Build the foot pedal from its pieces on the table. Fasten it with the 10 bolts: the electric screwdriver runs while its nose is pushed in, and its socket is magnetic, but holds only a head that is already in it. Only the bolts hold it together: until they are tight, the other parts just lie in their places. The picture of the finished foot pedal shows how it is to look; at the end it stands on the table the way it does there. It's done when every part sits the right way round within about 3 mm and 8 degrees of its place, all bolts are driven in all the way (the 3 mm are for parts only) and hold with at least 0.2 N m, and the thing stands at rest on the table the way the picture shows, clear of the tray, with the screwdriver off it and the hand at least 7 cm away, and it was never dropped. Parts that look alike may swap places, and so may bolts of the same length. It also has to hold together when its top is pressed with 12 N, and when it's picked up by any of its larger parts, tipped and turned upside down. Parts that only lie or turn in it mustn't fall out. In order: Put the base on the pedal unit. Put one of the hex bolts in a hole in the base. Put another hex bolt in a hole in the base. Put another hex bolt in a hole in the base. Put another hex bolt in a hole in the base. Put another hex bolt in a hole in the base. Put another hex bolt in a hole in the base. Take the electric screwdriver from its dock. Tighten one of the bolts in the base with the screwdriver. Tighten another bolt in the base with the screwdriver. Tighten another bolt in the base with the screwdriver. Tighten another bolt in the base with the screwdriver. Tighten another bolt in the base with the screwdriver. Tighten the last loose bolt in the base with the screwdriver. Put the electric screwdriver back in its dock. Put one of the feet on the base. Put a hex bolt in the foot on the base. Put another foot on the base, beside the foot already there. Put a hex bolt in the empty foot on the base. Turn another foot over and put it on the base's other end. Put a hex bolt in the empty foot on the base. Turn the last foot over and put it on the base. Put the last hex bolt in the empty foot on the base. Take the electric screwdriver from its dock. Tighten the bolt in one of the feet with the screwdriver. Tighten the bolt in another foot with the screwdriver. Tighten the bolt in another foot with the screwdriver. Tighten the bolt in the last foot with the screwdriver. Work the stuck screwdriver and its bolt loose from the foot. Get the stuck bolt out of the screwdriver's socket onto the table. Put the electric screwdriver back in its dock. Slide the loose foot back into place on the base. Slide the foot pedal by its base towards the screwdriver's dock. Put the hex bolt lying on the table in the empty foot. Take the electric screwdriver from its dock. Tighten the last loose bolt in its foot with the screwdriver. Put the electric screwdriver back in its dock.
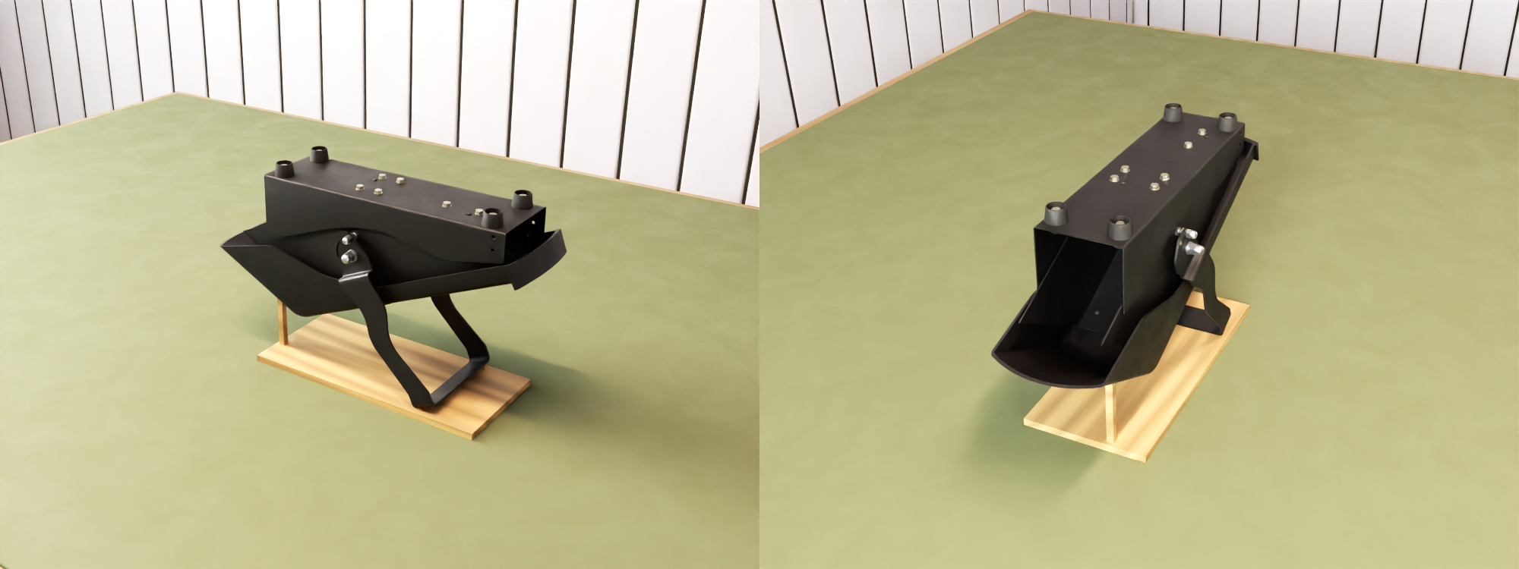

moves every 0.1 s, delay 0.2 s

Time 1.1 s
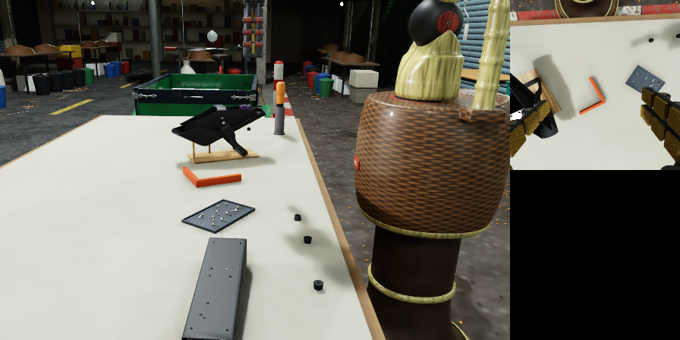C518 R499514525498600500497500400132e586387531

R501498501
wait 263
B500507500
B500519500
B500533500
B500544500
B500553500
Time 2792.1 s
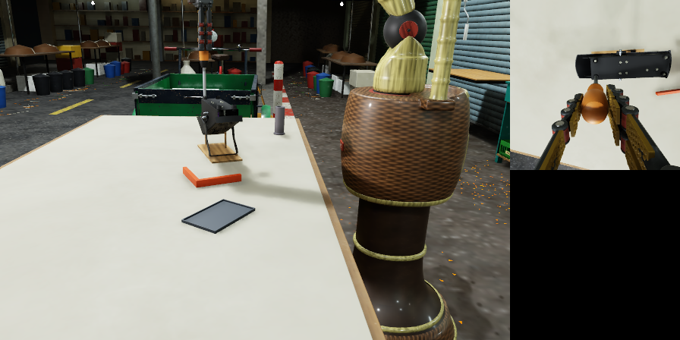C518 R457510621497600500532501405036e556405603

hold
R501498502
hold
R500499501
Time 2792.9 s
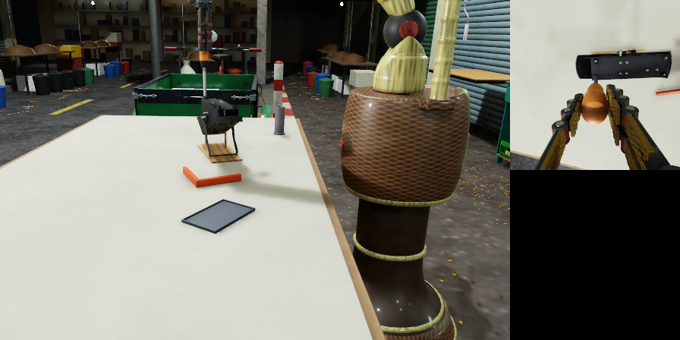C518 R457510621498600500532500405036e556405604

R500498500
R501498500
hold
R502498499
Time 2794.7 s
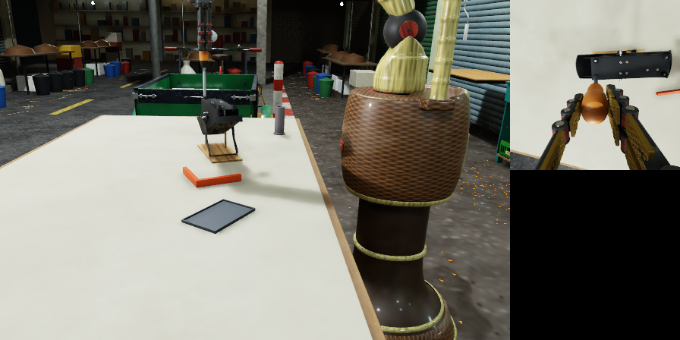C518 R457510621498600500532501405036e556405604

hold
hold
hold
hold
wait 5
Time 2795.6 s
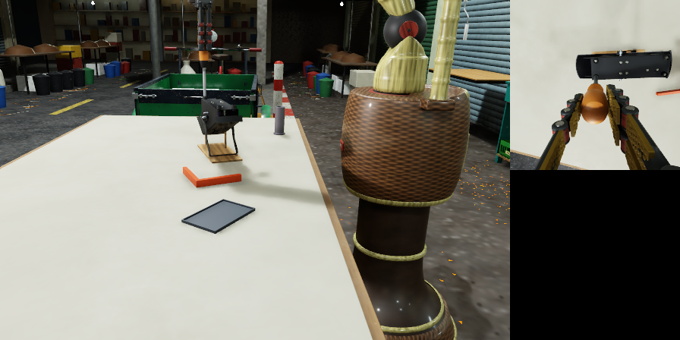C518 R457510621498600500532501405036e556405604

hold
hold
hold
hold
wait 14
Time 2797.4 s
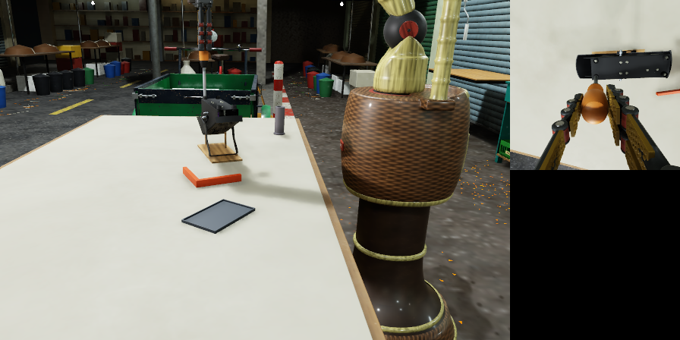C518 R457510621498600500532501405036e556405604

hold
hold
hold
hold
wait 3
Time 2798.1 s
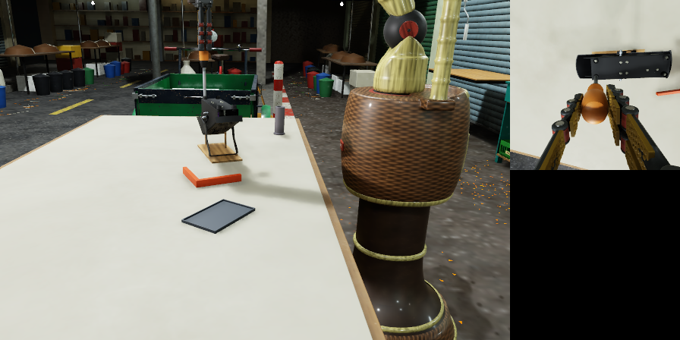C518 R457510621498600500532501405036e556405604

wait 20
R502498500
hold
R502498499
R502498499
hold
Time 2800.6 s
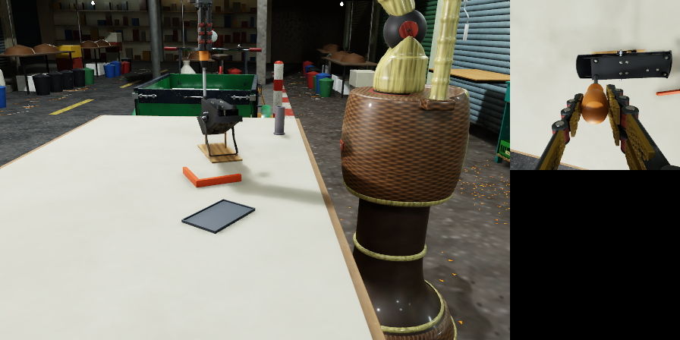C518 R457510621498600501532501405036e556405603

hold
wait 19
R502498501
R502499502
hold
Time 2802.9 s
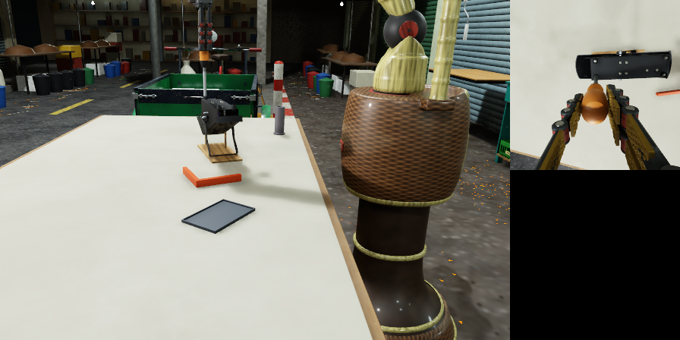C518 R457510621498600501532501405036e556405603

R502499502
R502499502
hold
hold
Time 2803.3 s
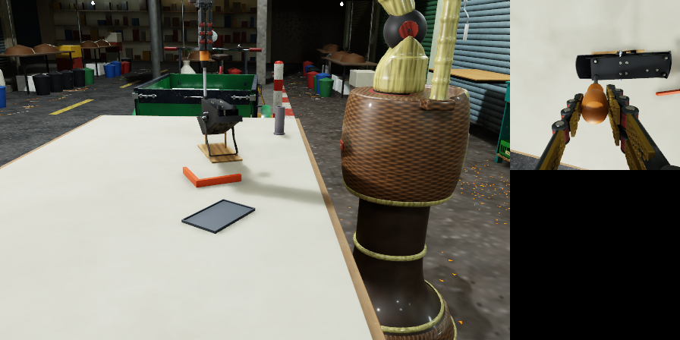C518 R457510621498600500532501405036e556405603

hold
hold
hold
hold
hold
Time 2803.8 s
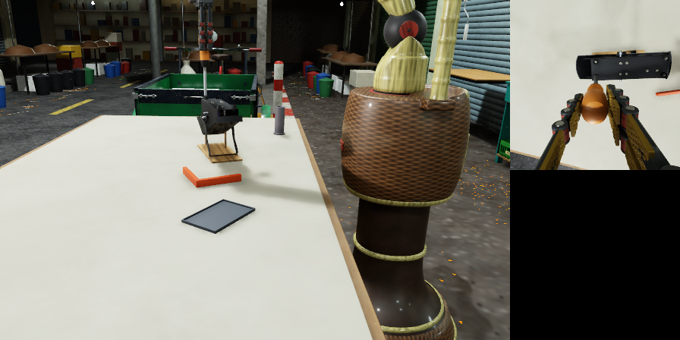C518 R457510621498600500532501405036e556405604

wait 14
R501500501
R500500501
hold
R500500502
hold
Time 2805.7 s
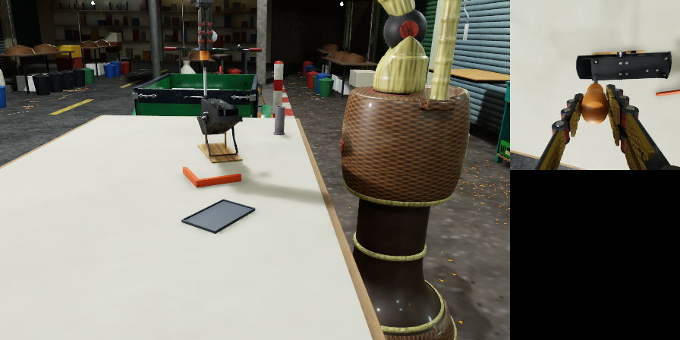C518 R457510621498600500532501405036e556405604

R500499501
hold
hold
R500500501
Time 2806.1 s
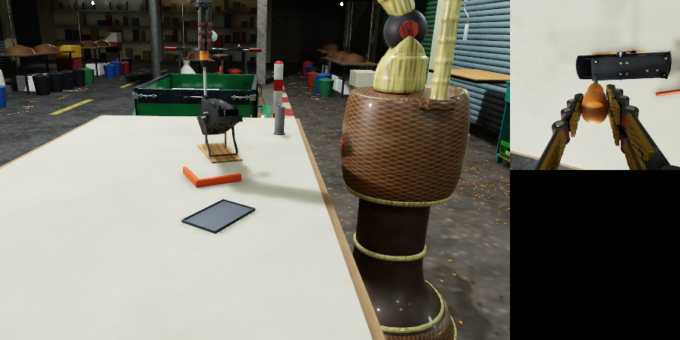C518 R457510622498600500532500405036e556406604

hold
hold
hold
hold
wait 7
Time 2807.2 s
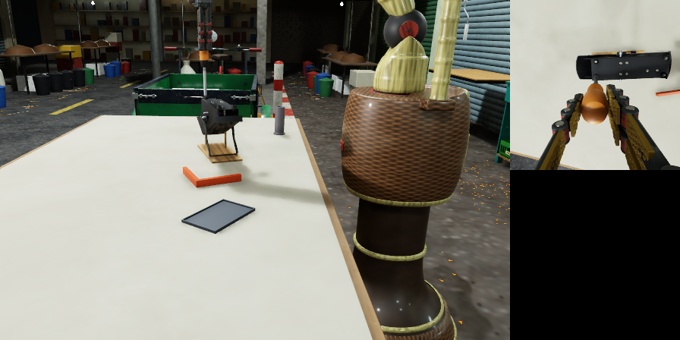C518 R457510622499600500532500405036e555406604

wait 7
R500499500
R500499499
hold
R500500499
hold
hold
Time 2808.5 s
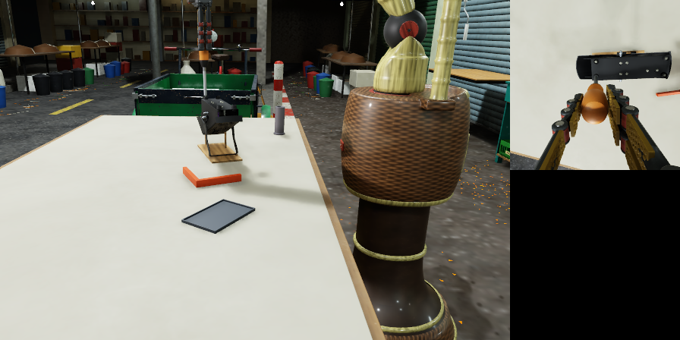C518 R457510621499600501532501405036e555406604

R500499500
hold
hold
hold
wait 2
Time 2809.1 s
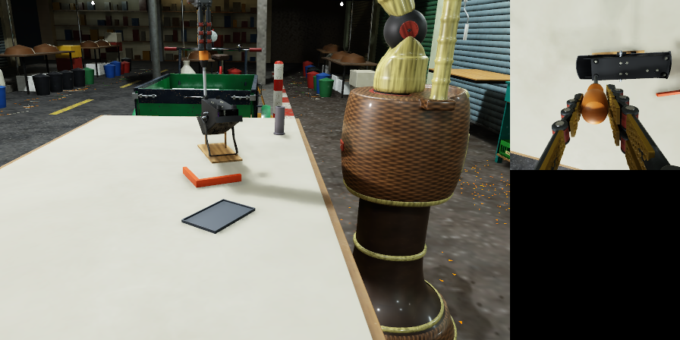C518 R456510621499600501532501405036e555406603

hold
hold
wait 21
R502499501
hold
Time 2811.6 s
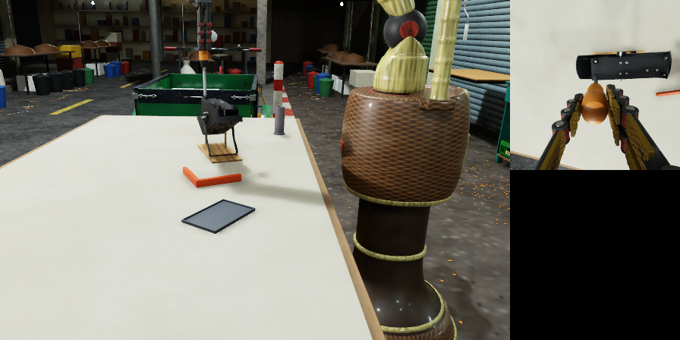C518 R456510621499600501532501405036e555406603

R502499501
hold
hold
hold
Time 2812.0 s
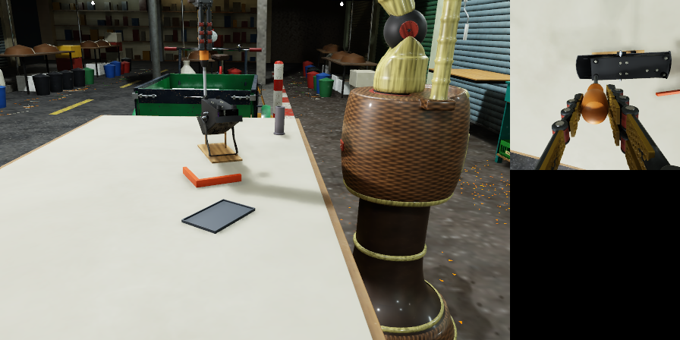C518 R457510621498600500532501405036e556405603

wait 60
R502499500
R502498500
hold
R502497500
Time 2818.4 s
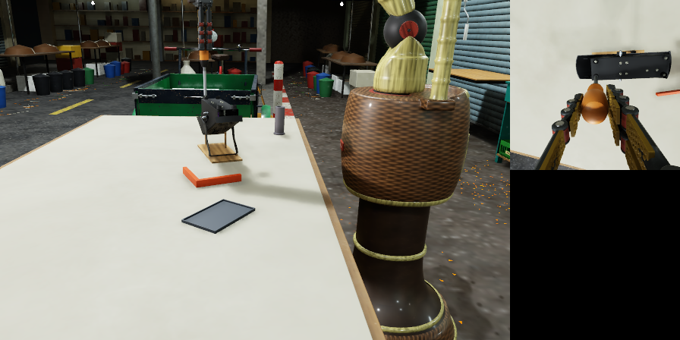C518 R457510621498600500532501405036e556405603

hold
hold
hold
hold
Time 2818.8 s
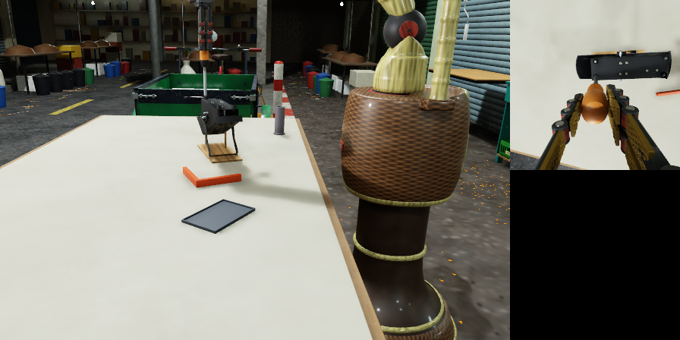C518 R457510621498600501532501405036e557405603

hold
hold
hold
hold
R501498501
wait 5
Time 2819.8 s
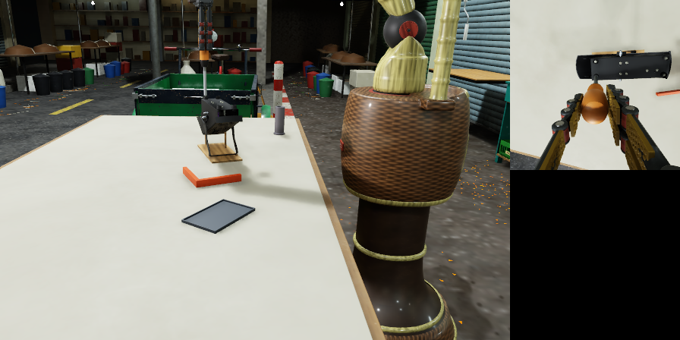C518 R457510621498600501532501405036e557405603

hold
hold
hold
hold
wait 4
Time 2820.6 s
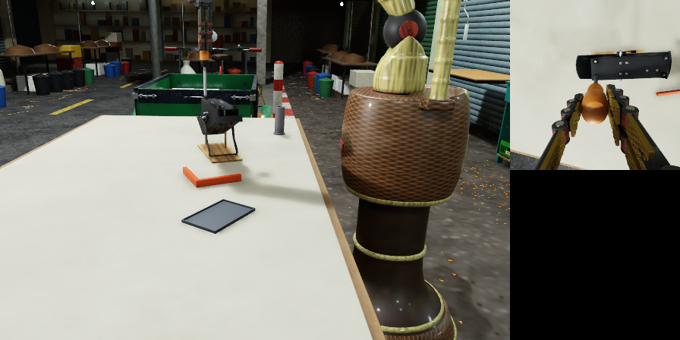C518 R457510621498600501532501405036e557405603

hold
hold
hold
hold
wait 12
